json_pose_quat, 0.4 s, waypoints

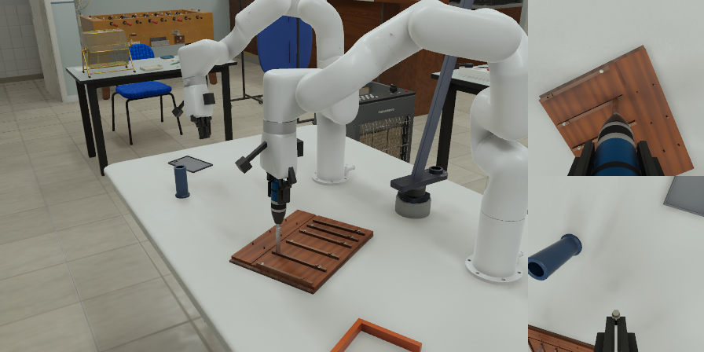R 426 -542 179, 2 35 -94, -82 -53 -22, 2. L 471 28 193, 2 -1 -100, 0 -100 1, 37. Camera 1018 978 688, -44 -81 -39, -88 48 -3
{"right": {"position": [0.426, -0.542, 0.179], "rotation": [0.163, -0.871, 0.457, 0.071], "gripper": 0.002}, "left": {"position": [0.471, 0.028, 0.193], "rotation": [0.007, 1.000, -0.002, 0.012], "gripper": 0.037}}

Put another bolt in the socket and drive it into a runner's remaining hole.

{"right": {"position": [0.426, -0.479, 0.188], "rotation": [0.205, -0.951, 0.223, 0.067], "gripper": 0.000}, "left": {"position": [0.470, 0.028, 0.191], "rotation": [0.008, 1.000, -0.002, 0.013], "gripper": 0.027}}
